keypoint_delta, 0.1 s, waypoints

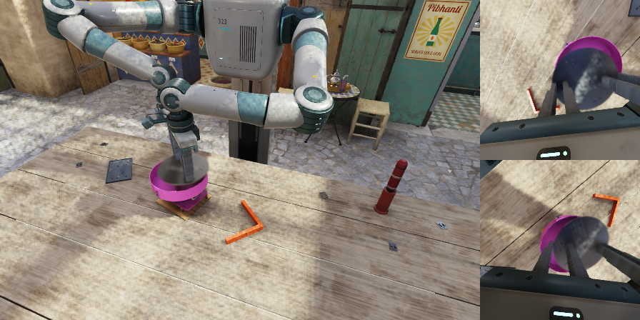R -206 534 760, 11 97 -23, 40 -26 -88, 33. L -150 527 638, 2 100 -1, -42 2 91, 17. Base. Camera 698, 1 59 81, 100 -2 0

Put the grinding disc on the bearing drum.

R477516511504498492500499500 L475515514502500495495501511 B500499500
